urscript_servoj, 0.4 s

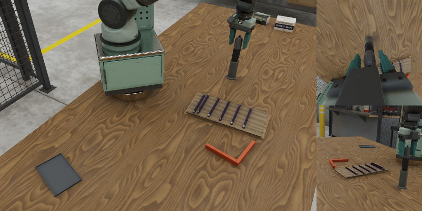R joints -57 54 48 95 -48 54 -5, 16 489 181, 0 0 -100, 79 62 0, 55. Camera 1068 -148 809, -74 19 -65, 24 97 1
servoj([-0.9918, 0.9377, 0.8403, 1.6658, -0.8349, 0.9380, -0.0790])
rq_move(106)

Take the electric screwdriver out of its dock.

servoj([-1.0149, 0.9833, 0.7962, 1.6707, -0.8728, 0.8838, -0.0546])
rq_move(214)
